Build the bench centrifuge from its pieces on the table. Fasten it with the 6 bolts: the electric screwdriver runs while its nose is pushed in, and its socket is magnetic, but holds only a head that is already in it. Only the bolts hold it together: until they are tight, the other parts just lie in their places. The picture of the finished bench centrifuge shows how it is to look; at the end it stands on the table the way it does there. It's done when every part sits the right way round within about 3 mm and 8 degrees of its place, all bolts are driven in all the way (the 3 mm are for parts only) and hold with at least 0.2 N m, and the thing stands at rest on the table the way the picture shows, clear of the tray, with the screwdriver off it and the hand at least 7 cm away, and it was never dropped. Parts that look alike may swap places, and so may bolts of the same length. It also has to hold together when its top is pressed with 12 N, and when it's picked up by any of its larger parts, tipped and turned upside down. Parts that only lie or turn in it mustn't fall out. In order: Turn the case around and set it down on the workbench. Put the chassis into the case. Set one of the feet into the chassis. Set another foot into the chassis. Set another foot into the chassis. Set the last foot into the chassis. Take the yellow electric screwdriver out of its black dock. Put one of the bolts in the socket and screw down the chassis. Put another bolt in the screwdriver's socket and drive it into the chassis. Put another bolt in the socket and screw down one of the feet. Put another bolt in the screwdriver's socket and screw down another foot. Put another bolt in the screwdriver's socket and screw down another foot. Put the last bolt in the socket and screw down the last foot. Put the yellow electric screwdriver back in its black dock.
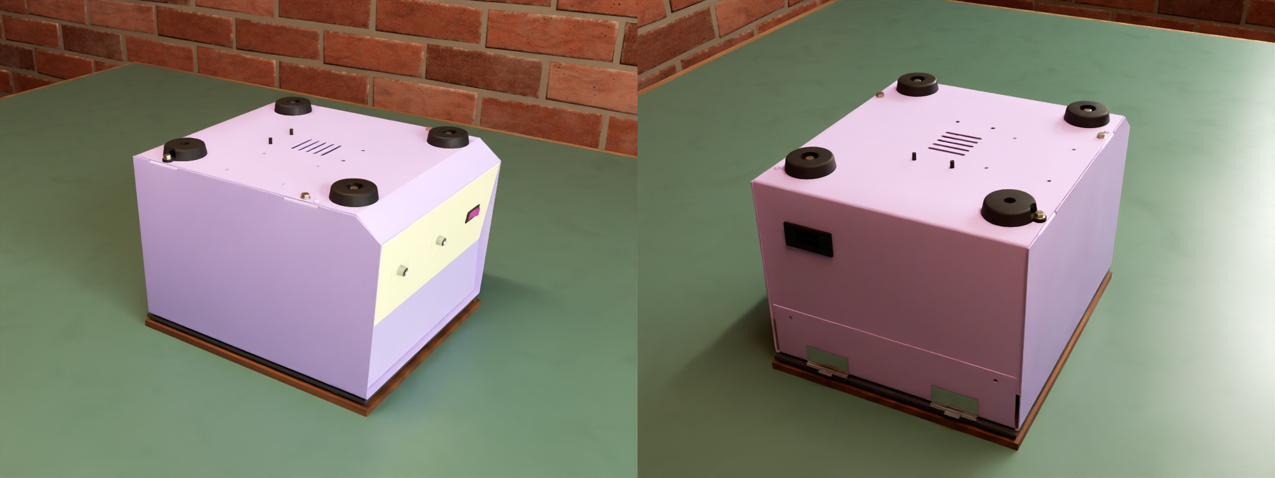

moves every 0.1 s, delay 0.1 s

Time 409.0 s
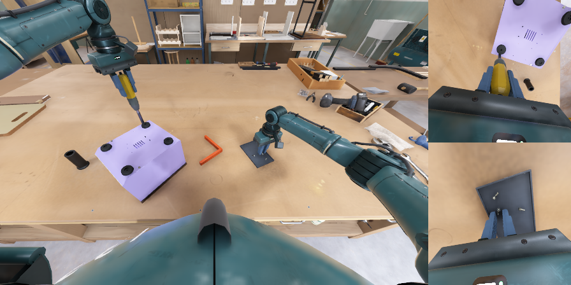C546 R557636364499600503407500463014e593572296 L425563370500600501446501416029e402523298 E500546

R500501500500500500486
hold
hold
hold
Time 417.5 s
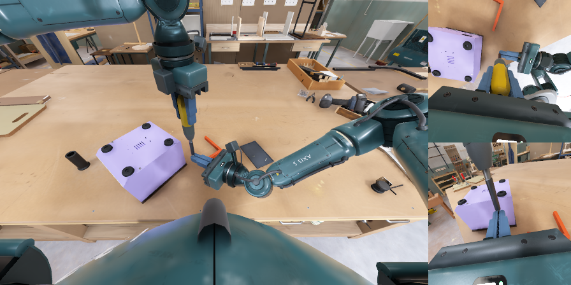C546 R482595322419522554555500583002e590544306 L481557322500600500578500437029e411507298 E500546

hold
L500500499
L499501498
L499501498
L500501498
L502501498
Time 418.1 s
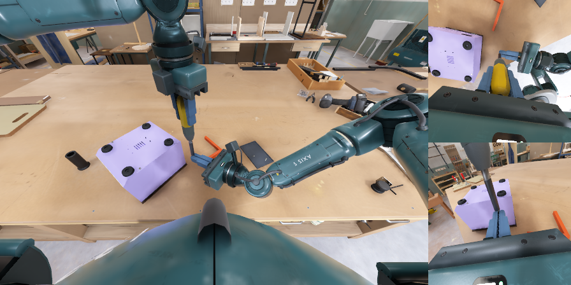C546 R482595322419522554555500583002e590544306 L481557322500600500578500437029e411507297 E500546

L503501499
L502501501
L500501503
L498501503
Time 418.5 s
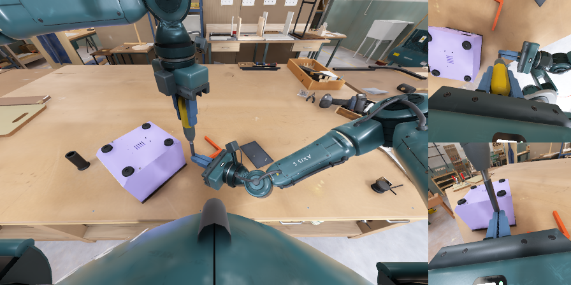C546 R482595322419522554555500583002e590544306 L482557322500600500578500437029e412507298 E500546

L496501501
L496500498
L499500496
L501500496
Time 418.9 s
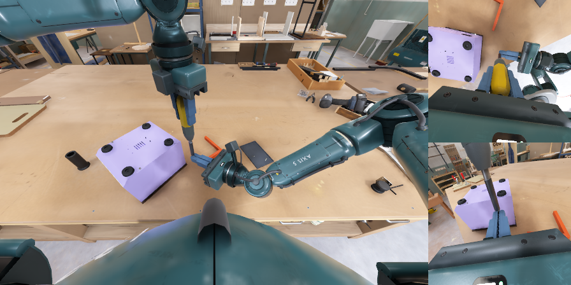C546 R482595322419522554555500583002e590544306 L481557322500600500578500437029e411508297 E500546

L502501499
L501501502
hold
hold
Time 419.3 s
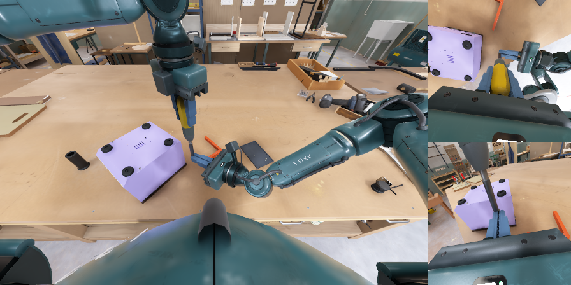C546 R482595322419522554555500583002e590544306 L481557321500600500578500437029e411507298 E500546

hold
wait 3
L500500500
L500500500500513500500
L501500500500532500500
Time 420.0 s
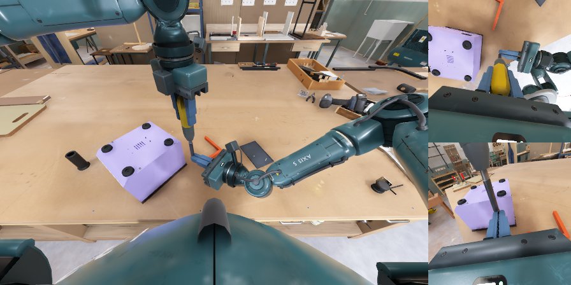C546 R482595322419522554555500583002e590544306 L481557322500600500577500436029e411508298 E500546

L501500500500545500500e500509504
L501500500500550500500
L500500500500550500500
L500500500500549500500e500509504
